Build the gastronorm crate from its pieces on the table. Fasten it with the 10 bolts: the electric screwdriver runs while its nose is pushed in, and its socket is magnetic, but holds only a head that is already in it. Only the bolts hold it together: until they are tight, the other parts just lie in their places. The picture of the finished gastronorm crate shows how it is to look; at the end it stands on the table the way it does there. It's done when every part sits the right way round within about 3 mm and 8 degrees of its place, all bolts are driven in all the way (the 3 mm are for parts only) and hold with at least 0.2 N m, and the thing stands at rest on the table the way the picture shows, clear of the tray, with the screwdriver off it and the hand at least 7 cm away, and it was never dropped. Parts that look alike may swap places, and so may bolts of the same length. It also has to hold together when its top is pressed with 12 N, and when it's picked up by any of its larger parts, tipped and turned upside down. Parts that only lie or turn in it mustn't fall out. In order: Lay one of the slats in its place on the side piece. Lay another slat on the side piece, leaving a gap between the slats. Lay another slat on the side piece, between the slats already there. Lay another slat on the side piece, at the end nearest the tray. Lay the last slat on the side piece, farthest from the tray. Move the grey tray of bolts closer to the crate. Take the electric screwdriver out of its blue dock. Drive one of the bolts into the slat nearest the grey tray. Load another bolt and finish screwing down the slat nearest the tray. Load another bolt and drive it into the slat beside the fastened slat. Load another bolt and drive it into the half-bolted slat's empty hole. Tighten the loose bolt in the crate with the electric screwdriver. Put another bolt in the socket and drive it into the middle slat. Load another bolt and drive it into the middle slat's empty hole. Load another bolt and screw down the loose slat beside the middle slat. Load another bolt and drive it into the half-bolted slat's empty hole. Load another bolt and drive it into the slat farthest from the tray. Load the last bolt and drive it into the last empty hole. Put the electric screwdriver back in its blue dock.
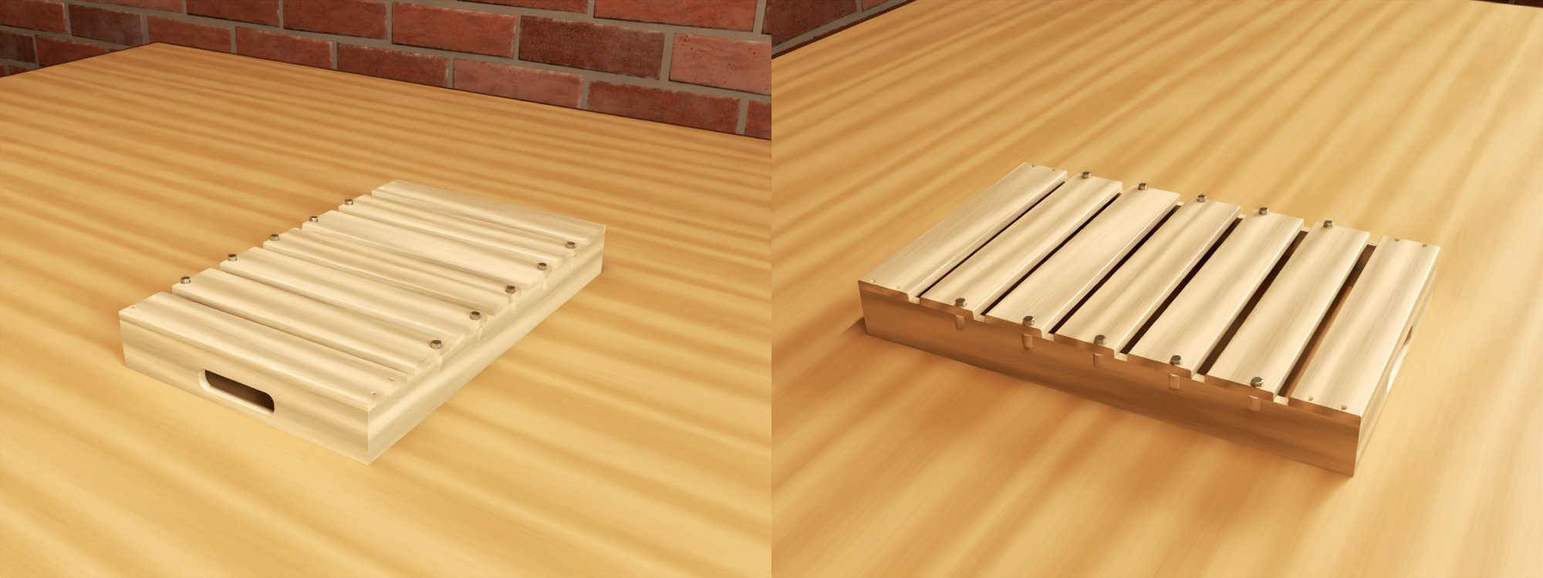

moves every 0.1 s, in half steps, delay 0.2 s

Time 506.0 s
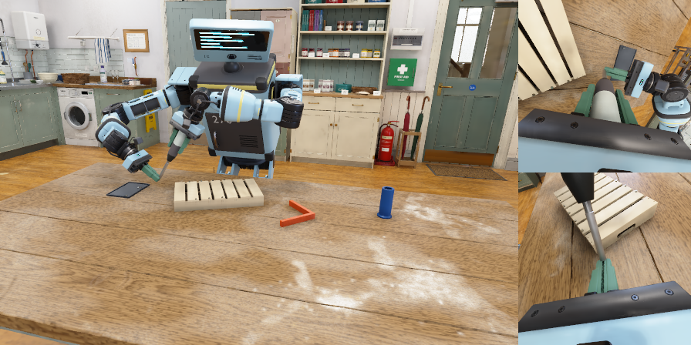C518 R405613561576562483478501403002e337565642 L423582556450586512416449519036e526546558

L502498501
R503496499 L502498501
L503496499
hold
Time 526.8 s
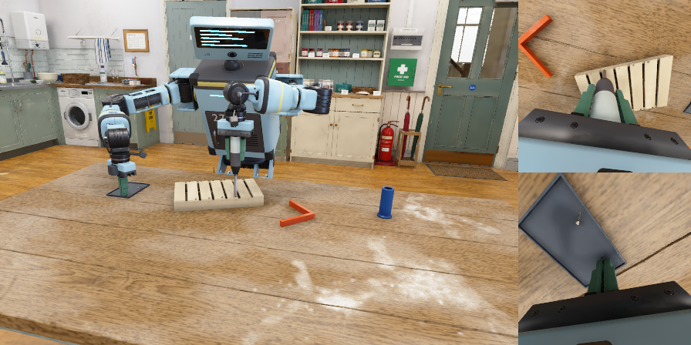C518 R374625551500600500580500440002e346554621 L481582528499600501403499523036e551535559

hold
L500510500
hold
hold
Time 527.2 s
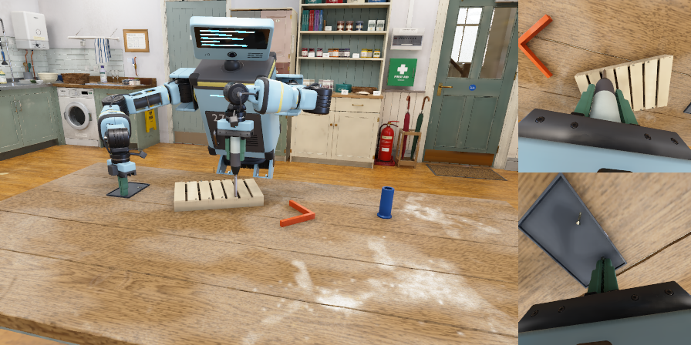C518 R374625551500600500580500440002e346554621 L481582528499600501403499523036e551535559

hold
hold
hold
hold
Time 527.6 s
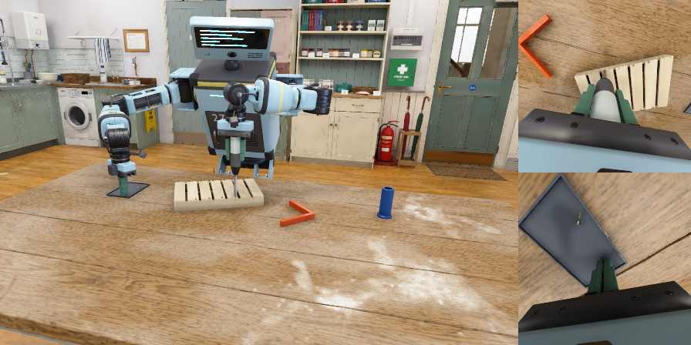C518 R374625551500600501580500440002e346554621 L481582528499600501403499523036e551535559

hold
hold
L500510500
hold
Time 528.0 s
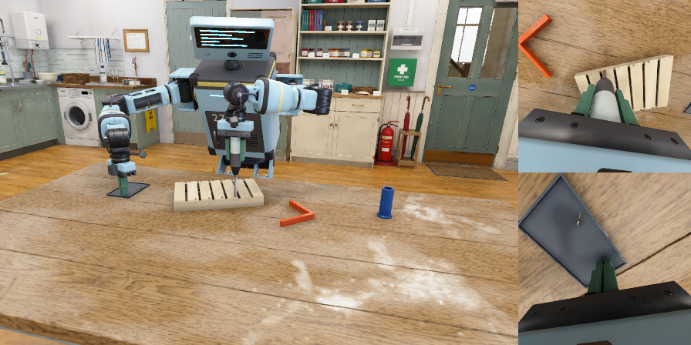C518 R374625551500600501580500440002e346554621 L481582528499600501403499523036e551535559

hold
hold
hold
hold
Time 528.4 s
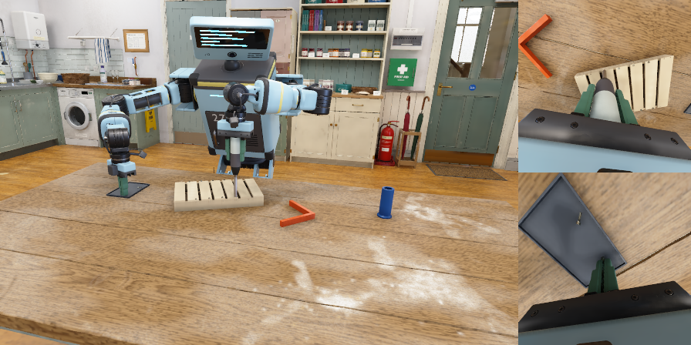C518 R374625551500600501580500440002e346554621 L481582528499600501403499523036e551535559

hold
hold
hold
hold
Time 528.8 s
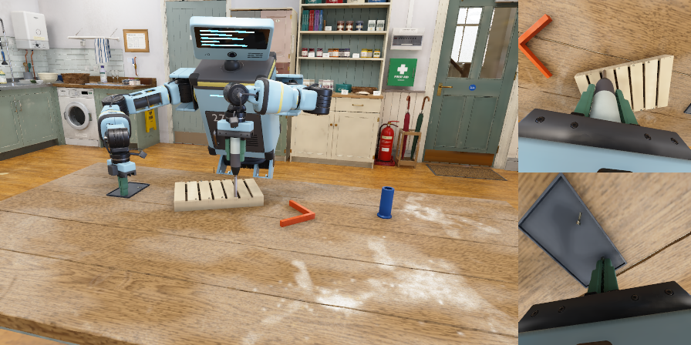C518 R374625551500600501580500440002e346554621 L481583528499600501403499523036e551535559

hold
hold
hold
hold
